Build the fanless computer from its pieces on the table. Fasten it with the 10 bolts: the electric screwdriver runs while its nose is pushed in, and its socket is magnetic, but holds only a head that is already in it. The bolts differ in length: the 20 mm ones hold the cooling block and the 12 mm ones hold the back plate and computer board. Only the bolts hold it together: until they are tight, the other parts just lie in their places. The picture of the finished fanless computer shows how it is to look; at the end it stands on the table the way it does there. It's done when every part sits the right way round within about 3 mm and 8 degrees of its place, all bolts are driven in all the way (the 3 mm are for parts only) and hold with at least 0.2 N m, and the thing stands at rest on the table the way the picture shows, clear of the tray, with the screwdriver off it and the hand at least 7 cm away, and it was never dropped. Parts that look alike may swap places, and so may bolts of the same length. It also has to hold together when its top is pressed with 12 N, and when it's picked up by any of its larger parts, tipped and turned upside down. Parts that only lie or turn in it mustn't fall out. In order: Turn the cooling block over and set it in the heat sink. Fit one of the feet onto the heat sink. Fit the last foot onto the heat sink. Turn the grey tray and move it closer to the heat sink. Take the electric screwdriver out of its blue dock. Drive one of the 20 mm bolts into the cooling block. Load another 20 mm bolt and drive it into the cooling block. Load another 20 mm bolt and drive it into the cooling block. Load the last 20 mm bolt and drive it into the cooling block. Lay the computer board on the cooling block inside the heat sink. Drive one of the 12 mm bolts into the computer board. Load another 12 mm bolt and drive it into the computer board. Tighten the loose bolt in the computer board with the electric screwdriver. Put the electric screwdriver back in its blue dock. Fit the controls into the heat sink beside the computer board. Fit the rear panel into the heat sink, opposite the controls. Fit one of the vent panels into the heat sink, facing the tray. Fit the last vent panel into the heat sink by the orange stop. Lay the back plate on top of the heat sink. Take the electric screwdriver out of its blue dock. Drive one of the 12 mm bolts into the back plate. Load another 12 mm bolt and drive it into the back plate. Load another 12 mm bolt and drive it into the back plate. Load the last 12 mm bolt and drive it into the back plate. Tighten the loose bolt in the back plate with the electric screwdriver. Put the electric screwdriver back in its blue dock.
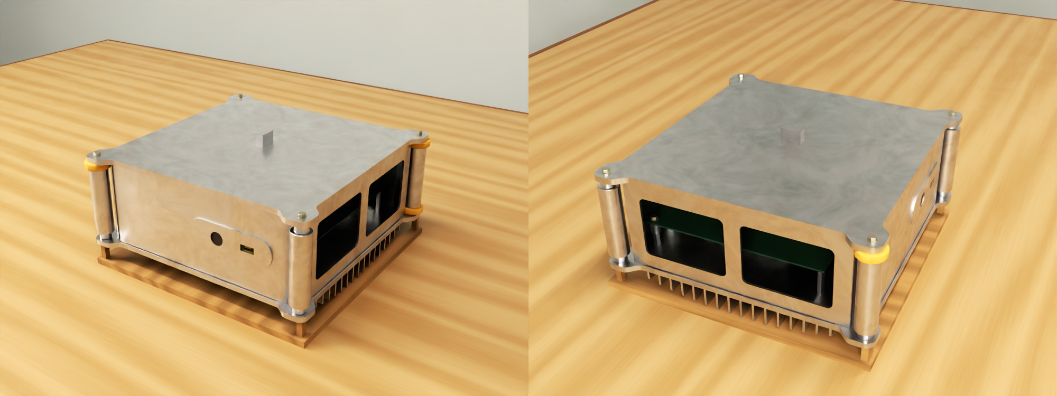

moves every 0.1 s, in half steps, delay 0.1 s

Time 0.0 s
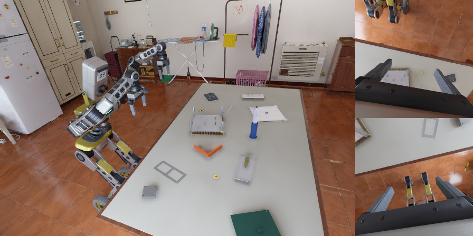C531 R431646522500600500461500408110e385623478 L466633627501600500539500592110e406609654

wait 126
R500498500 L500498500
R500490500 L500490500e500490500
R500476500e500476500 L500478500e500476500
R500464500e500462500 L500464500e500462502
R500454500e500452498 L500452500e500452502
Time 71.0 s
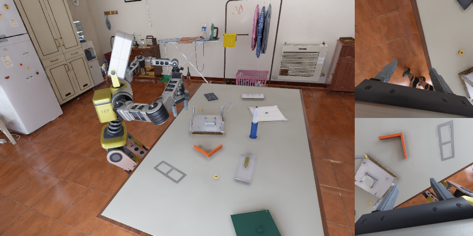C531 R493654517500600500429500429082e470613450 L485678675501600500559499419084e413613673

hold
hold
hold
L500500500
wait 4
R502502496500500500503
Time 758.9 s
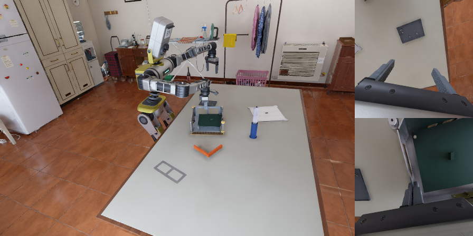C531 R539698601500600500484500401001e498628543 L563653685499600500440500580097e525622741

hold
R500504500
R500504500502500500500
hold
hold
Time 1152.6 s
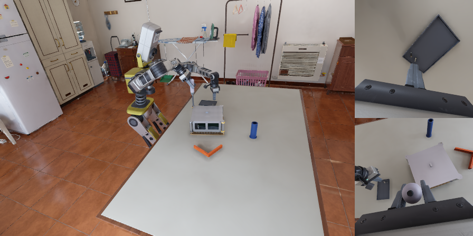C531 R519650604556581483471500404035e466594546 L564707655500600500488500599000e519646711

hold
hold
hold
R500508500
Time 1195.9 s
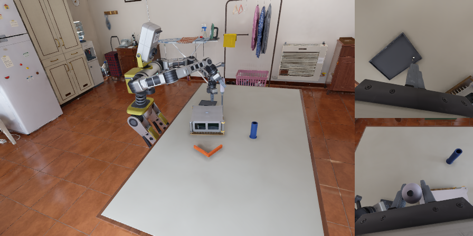C531 R574650597558581498497500400035e482609558 L558707650499600500532501405000e521633708

R500508502
hold
hold
hold
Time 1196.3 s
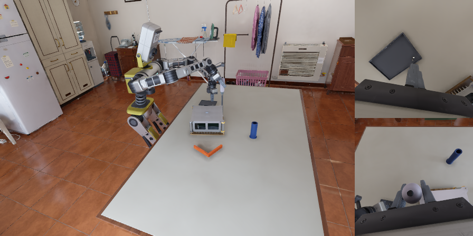C531 R574650597558581498497499400035e482609558 L558707650499600500532501405000e521633708

R500508500
hold
hold
R500510500
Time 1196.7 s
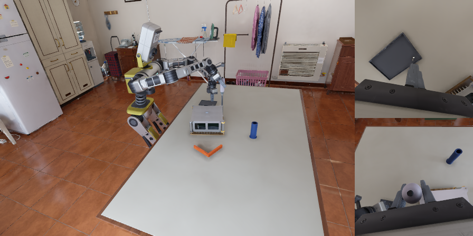C531 R574650597558581498497500400035e482609558 L558707650499600500532501405000e521633708

hold
hold
hold
hold
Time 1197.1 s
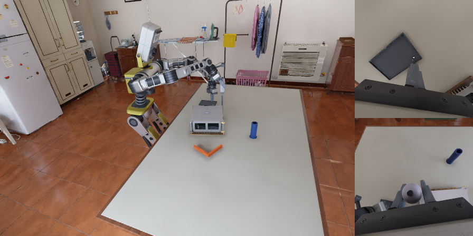C531 R574651597558581498497500400035e482609558 L558707650499600500532501405000e521633708

hold
hold
hold
hold
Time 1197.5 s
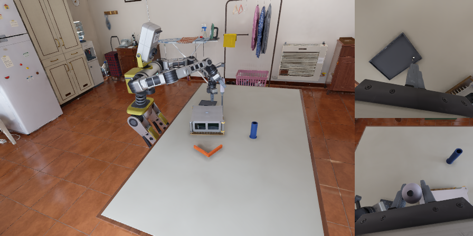C531 R574651597558581498497500400035e482609558 L558707650499600500532501405000e521633708

R500508500
R500510502
hold
hold
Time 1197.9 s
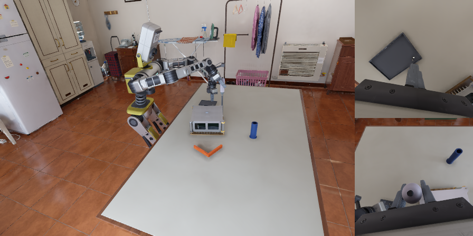C531 R574651597558581498497500400035e482610558 L558706650499600500532501405000e521633708

hold
R498508500
hold
R500508500
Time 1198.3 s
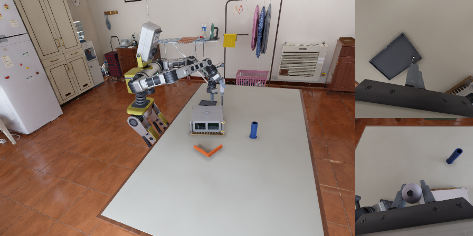C531 R574651597558581498497499400035e482610558 L558707650499600500532501405000e521633708

hold
R500510500
hold
hold
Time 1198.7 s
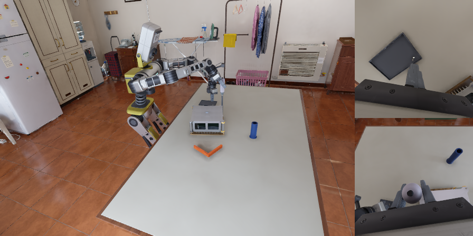C531 R574651597558581498497500400035e482610558 L558707650499600500532501405000e521633708

hold
hold
hold
hold
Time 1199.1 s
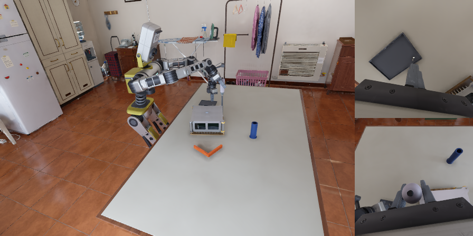C531 R574651597558581498497500400035e482610558 L558707650499600500532501405000e521633708

hold
R498508500
hold
R500510500500502502500
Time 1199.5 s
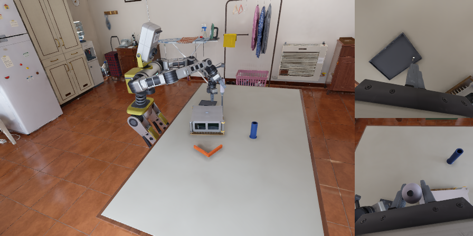C531 R574651597558581499498500400035e482610558 L558707650499600500532501405000e521633708

hold
hold
hold
hold
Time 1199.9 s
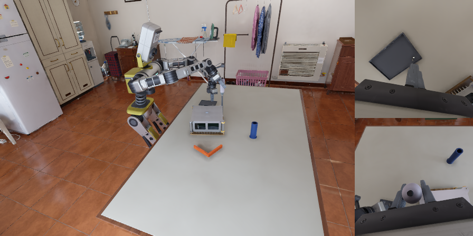C531 R574652597558581498497500400035e482610558 L558706650499600500532501405000e521633708

R500510502
hold
R498512502
hold
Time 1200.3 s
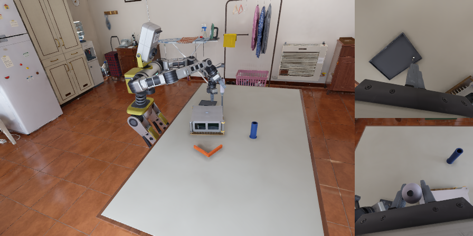C531 R574652597558581498497500400035e482610558 L558706650499600500532501405000e521633708

hold
hold
hold
hold
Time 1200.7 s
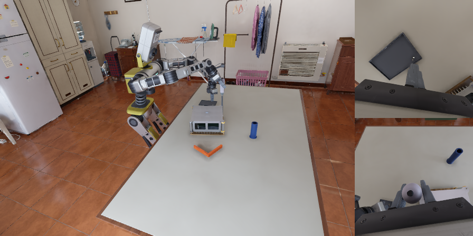C531 R574652597559581498497499400035e482610558 L558706650499600500532501405000e521633708

hold
hold
hold
hold
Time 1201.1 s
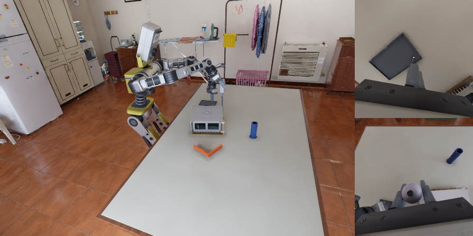C531 R574652597559581498497499400035e482610558 L558706650499600500532501405000e521633708

hold
hold
hold
hold
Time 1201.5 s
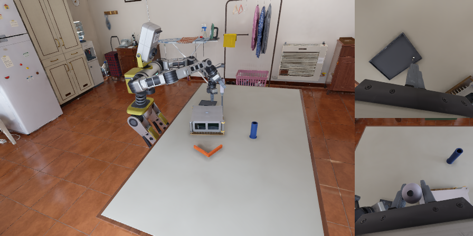C531 R574652597559581498497499400035e482610558 L558706650499600500532501405000e521633708

hold
hold
hold
hold
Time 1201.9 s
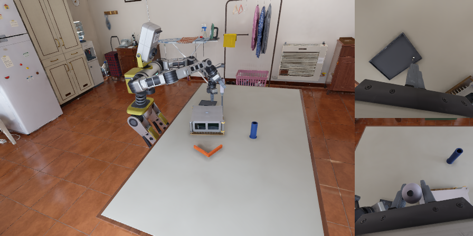C531 R574652597559581498497499400035e482610558 L558706650499600500532501405000e521633708

hold
hold
hold
hold
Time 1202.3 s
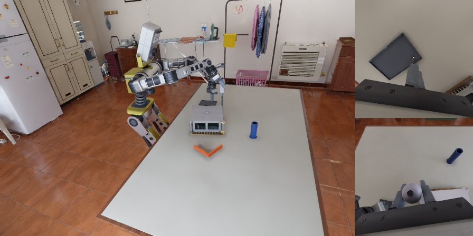C531 R574652597559581498497499400035e482610558 L558706650499600500532501405000e521633708

hold
hold
hold
hold
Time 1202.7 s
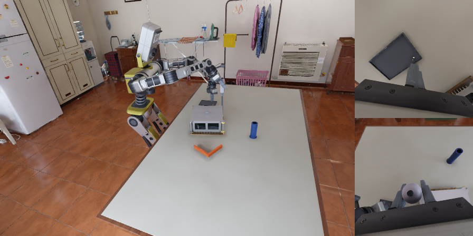C531 R574652597559581498497499400035e482610558 L558706650499600500532501405000e521633708

L502502500
R500500500 L506514501
R500486500 L510530503
R500468500 L511538505
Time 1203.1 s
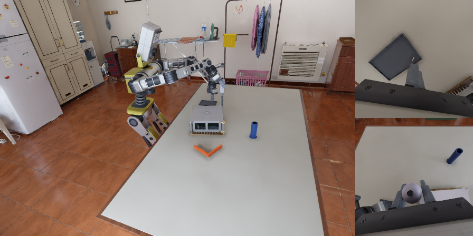C531 R574651597559581498497500400035e482610558 L559707650499600500532501405000e521633708

R498446500 L506536503
R496444500 L502526502
R500462500 L502518502
R502482500 L502510504
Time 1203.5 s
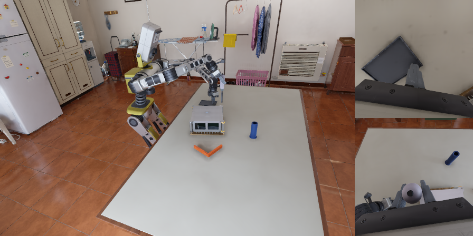C531 R574643597558582498497500400035e481606560 L560715651499600500532501405000e521637706

R500492500 L501508508
L501504514
L502502518
L504502520
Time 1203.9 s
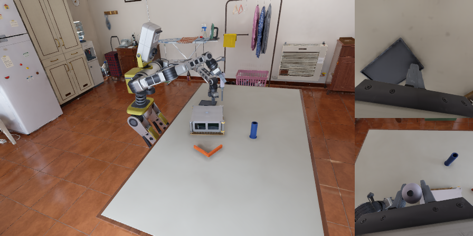C531 R574640597558582498497500400035e481605560 L561716653499600500532501405000e521638707

L504502518
L503500512
L501494506500500500507
L494474499
